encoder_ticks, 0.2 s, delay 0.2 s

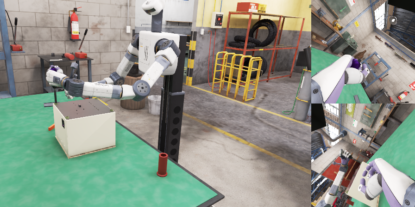R joints 22 17 -20 69 127 -57 -5, 574 -50 197, -26 94 21, 96 27 1, 0, tips 17 36 106, 18 58 107, 6 43 74, -10 40 66, -22 39 59. L joints 49 24 -26 58 130 -55 1, 702 122 369, -18 -98 9, -98 16 -14, 0, tips 35 -64 102, 20 -38 67, 6 -37 67, -9 -33 63, -22 -31 60. Torso joints 739. Base. Camera 844 1512 655, -45 -83 -32, -89 46 5
2300,2240,1816,2831,3497,1396,1992,0,17,36,106,18,58,107,6,43,74,-10,40,66,-22,39,59,2605,2320,1756,2705,3527,1417,2061,0,35,-64,102,20,-38,67,6,-37,67,-9,-33,63,-22,-31,60,739,0,0,2048

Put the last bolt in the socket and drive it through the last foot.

2302,2239,1815,2828,3497,1396,1991,0,17,37,106,18,58,107,6,43,74,-10,40,65,-21,39,59,2601,2315,1758,2695,3526,1411,2050,0,34,-65,102,20,-44,58,5,-46,59,-11,-43,54,-22,-41,47,739,0,0,2048
